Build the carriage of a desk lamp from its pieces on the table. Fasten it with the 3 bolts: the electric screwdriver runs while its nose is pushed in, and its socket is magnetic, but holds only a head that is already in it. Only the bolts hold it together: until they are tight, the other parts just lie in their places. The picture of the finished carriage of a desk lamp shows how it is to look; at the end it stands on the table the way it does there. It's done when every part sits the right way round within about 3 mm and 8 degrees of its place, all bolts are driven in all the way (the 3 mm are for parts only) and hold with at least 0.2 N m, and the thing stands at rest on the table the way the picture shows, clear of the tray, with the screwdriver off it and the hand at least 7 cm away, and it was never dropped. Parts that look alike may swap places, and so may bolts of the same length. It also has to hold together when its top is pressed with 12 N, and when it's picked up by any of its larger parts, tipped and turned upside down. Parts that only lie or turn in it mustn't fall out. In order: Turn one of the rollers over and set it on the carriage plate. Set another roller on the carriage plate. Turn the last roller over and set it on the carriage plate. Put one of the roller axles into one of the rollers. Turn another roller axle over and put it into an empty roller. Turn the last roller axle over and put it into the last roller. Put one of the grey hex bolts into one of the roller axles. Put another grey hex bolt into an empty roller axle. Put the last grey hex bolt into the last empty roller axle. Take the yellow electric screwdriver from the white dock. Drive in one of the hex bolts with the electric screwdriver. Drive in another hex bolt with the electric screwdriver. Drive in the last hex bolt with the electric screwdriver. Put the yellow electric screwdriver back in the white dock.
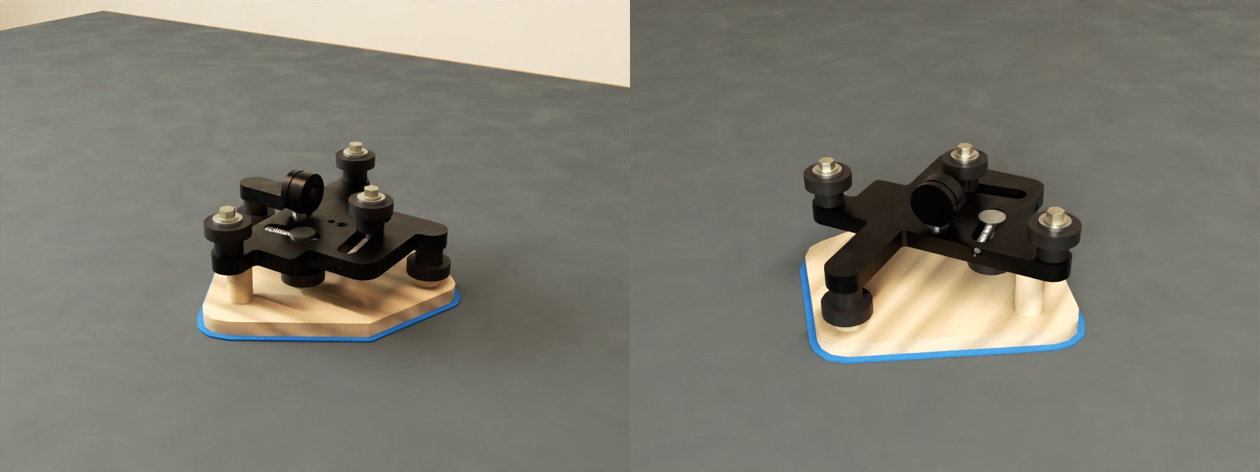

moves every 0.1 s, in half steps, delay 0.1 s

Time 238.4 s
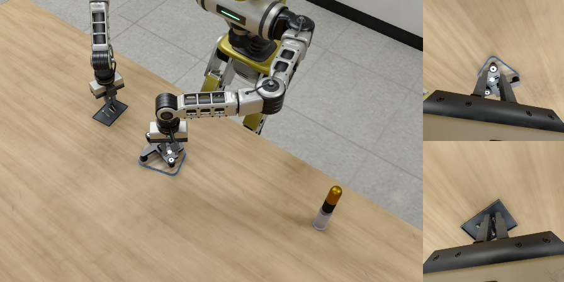C553 R416802521499600500581501558012e414713584 L475777449500600500400500494025e547721460

R507500506
R504500505
hold
R501500502
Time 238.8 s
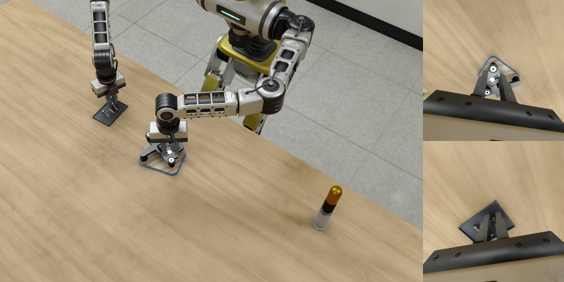C553 R417802522499600499581501558012e414713585 L475777449500600500400500494025e547721460

hold
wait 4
R500500500500500500508
hold
hold
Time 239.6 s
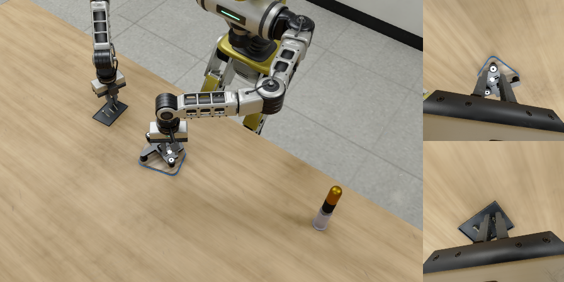C553 R417802522499600500581501558019e414713585 L475777449500600500400500494025e547721460

R500498500
R500492500500500500507
R501484497
R504476494
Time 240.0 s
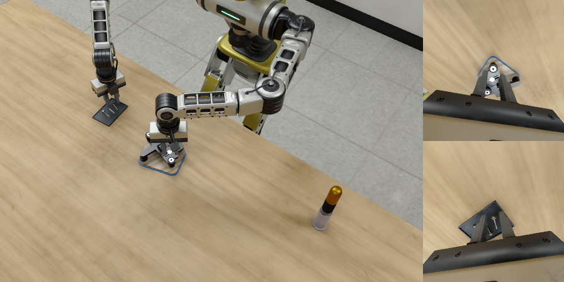C553 R417801522499600500581501558027e414712586 L475777449500600500400500494025e547721460

R508470488
R513468482
R514474482
R511482485
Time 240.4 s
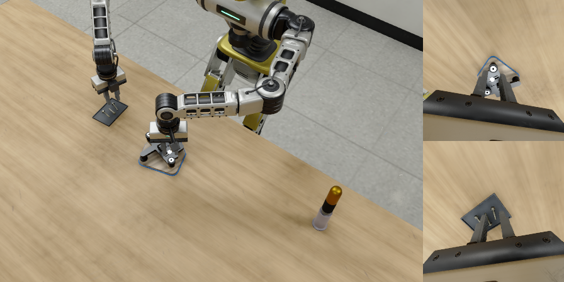C553 R419795519499600499581501558027e415710584 L475777449500600500400500494025e547721460

R505490492
hold
hold
hold
hold
R500500500
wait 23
R500502500499500498485
R500508500
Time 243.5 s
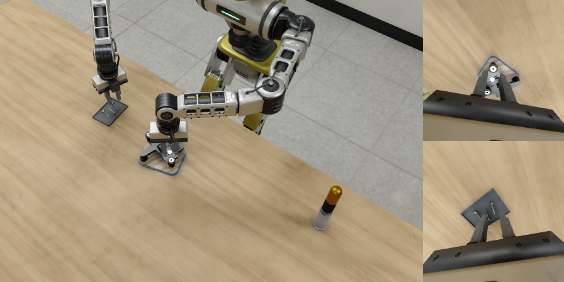C553 R420793517500600499581501558025e415709584 L475777449500600500400500494025e547721460

R500518500502500499500
R500528500
R502532499
R502528499
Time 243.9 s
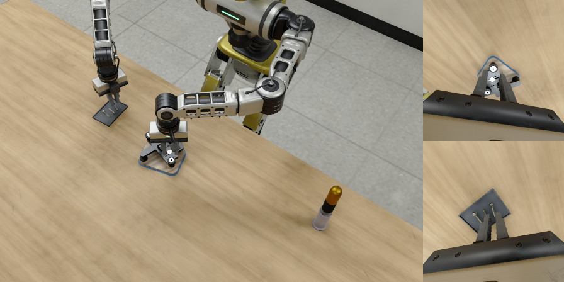C553 R420799517500600500581500558012e415712582 L475777449500600500400500494025e547721460

R499524498
R500518500
R500514500
R500510500
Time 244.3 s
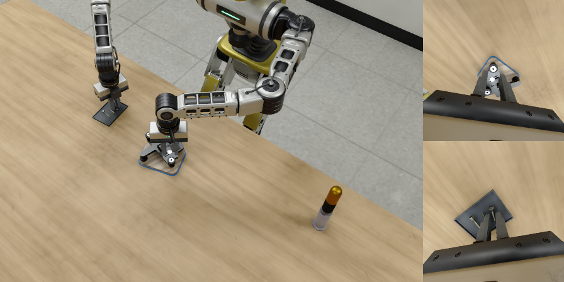C553 R420802517500600500581500558012e415714581 L475777449500600500400500494025e547721460

R500506500
hold
hold
R500500500500500500489
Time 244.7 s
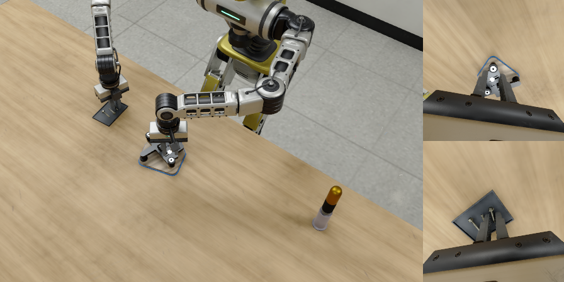C553 R420804517500600500581500558012e415714580 L475777449500600500400500494025e547721460

hold
hold
hold
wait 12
R500496500 L503496507503502501500
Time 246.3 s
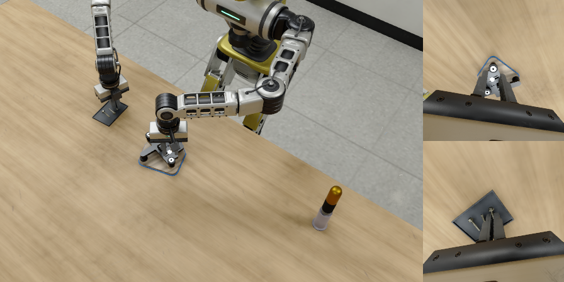C553 R420804517500600500581500558004e415714580 L475777449500600500400500494025e547721460

R500488500 L505492519505504507504
R502476499498496501500 L512482538509508514500
R504466499497492499500 L520474554514510520497
R514458497497480497500 L526466574519514527500
